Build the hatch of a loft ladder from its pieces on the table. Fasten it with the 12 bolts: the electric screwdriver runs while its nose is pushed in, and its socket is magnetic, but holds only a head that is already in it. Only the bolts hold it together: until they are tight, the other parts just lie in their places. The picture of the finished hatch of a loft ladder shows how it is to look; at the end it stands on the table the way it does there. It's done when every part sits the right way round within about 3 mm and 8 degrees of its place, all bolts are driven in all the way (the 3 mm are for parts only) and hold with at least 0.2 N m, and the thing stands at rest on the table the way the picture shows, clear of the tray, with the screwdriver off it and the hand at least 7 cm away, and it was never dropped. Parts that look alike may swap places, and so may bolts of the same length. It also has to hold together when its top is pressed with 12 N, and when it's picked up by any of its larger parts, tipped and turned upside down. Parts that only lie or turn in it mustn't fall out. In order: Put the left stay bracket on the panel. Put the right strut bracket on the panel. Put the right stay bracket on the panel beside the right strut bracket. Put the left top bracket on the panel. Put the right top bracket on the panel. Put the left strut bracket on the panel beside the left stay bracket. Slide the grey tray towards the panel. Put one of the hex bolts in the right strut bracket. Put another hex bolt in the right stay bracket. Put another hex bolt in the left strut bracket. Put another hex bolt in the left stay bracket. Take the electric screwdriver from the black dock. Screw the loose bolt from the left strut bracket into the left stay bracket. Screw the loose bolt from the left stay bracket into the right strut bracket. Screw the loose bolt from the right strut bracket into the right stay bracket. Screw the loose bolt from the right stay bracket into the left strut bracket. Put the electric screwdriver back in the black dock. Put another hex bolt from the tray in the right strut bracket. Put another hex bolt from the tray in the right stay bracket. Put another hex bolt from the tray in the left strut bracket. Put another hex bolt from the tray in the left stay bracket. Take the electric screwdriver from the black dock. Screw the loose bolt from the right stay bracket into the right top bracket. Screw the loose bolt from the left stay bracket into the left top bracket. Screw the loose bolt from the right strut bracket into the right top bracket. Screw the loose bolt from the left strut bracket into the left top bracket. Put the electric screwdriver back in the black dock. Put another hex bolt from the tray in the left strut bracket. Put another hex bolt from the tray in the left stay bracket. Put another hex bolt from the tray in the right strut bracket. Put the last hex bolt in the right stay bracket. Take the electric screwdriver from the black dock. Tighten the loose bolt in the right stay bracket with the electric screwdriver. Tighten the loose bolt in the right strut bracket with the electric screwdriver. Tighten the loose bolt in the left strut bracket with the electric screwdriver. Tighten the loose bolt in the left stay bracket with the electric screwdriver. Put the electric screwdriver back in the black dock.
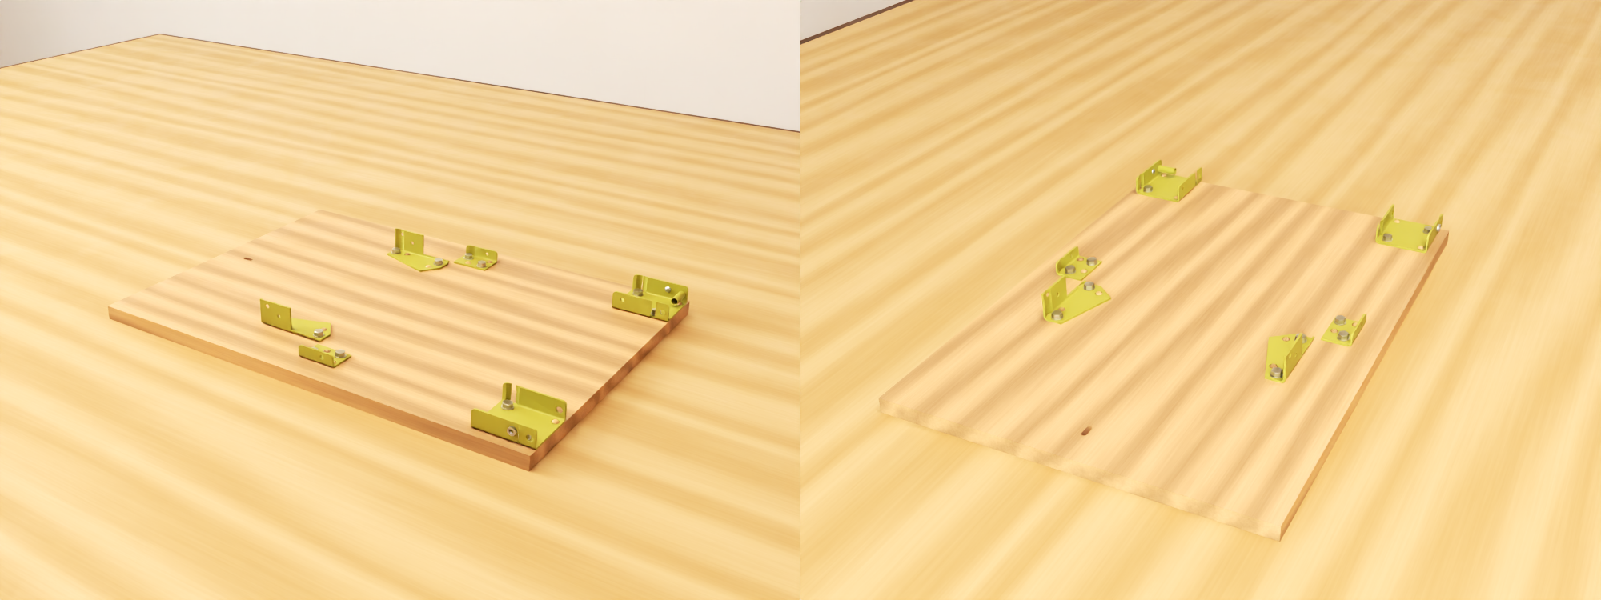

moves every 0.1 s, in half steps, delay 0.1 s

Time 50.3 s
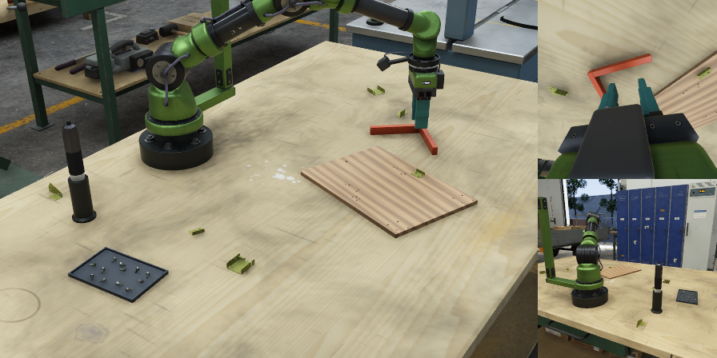C529 R582672629502600500502500400038e507592615

R500500599500438500500
R499500595500438500500
R497506593501438501500
R497514593500438500500
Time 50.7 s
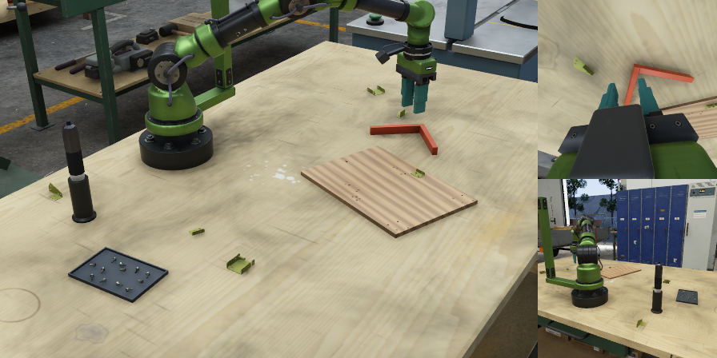C529 R582672650501600500548500412038e510596624

R496522586499444501500
R497526574499454501500
R499522548500470500500
R501512523500486500500
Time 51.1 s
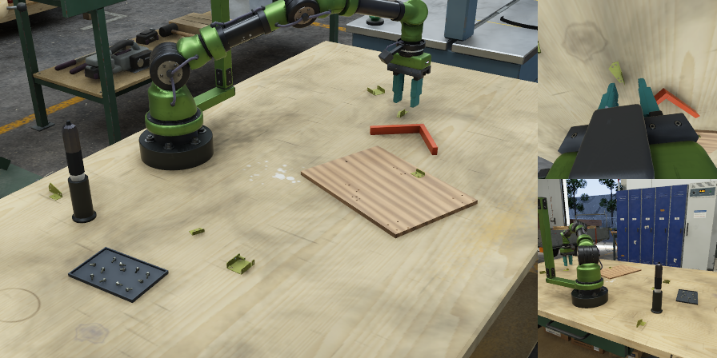C529 R581677668500600500577500437038e512603635

R502504507
hold
R500500500501500499500
hold
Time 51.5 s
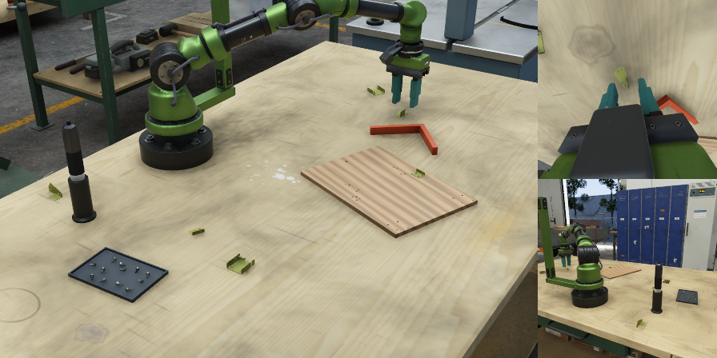C529 R581678670500600500580500439038e513606637

hold
R500500500
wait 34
R500502500500500500474
R500510500
R499518501
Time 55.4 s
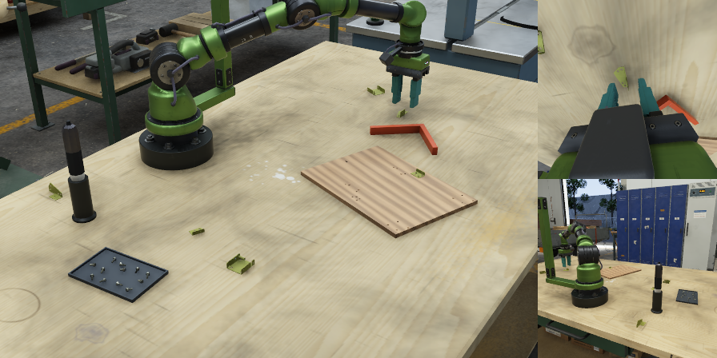C529 R581678669500600500580500439038e513605636

R499524501
R500528503
R499524501
R500516500
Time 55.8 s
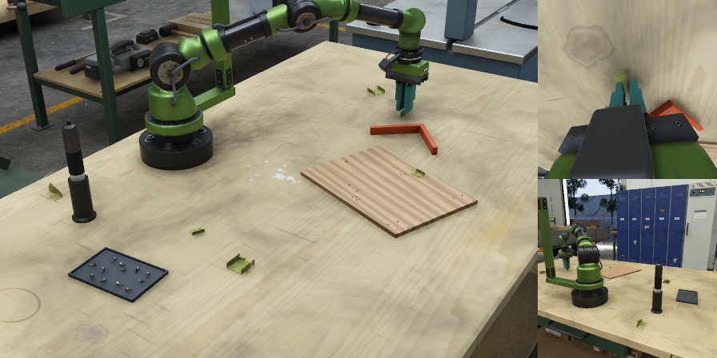C529 R581683670500600500580500439012e513607637

R500512500
R501510501
hold
R500504500
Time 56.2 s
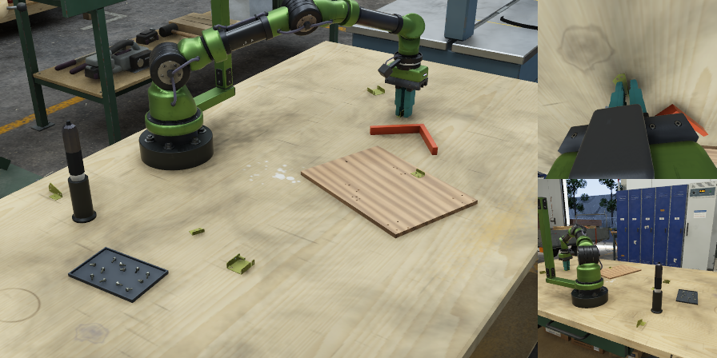C529 R581685670500600500579500439012e514608637

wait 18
R500502500
R500498500
R500496500
hold
R500498500
R500498500500500500488
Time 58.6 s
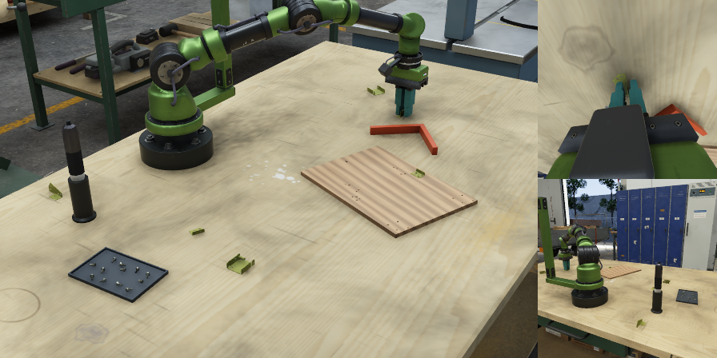C529 R581685670500600500580500439012e514608637

hold
hold
hold
hold
hold
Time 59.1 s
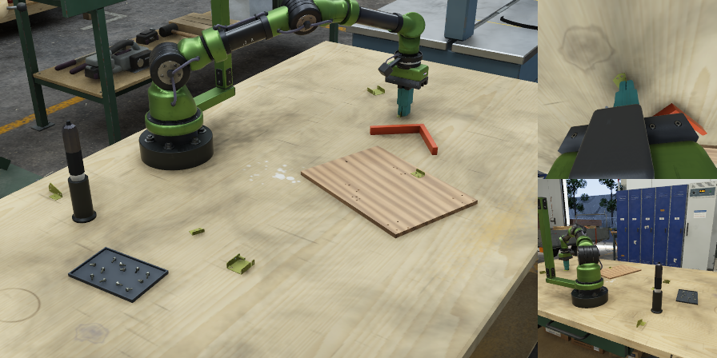C529 R581685670500600500580500439000e514608637

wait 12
R500498500
R500492500
R500484500500502500500
R498472493500504500500
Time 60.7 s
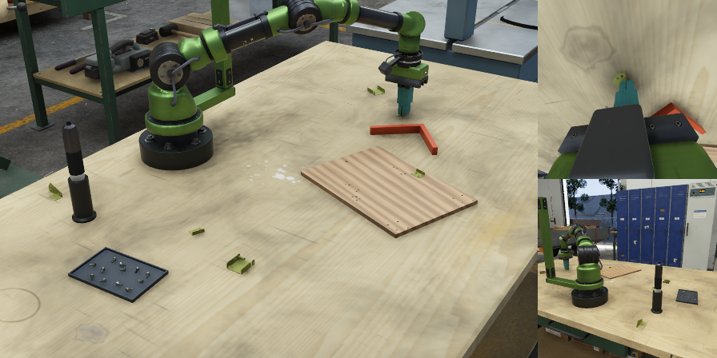C529 R581683670500600500580500439000e513608637

R496460477500510500500
R493452458500520500500e489458465
R488454437500530500500
R482462420500538500500
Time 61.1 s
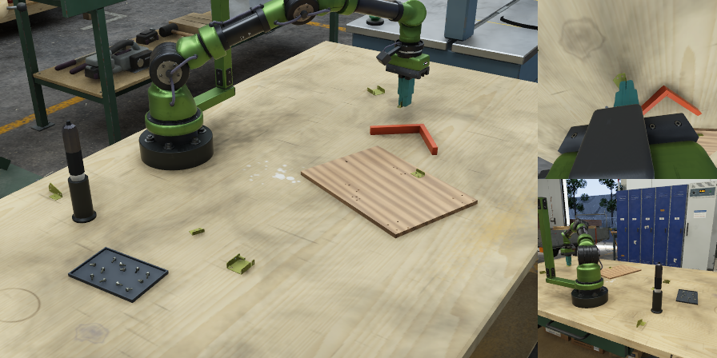C529 R580675663501600500572500431000e512601633

R477478407499544501500
R476492400500548503500
R474498396501550501500
R471498396500550500500
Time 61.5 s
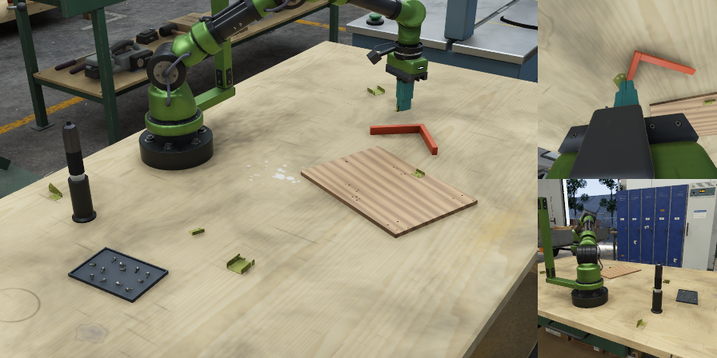C529 R575671643500600500544500410000e506589620

R469498402500548500500
R467498403500548500500
R464498404500550500500
R460498405499550501500
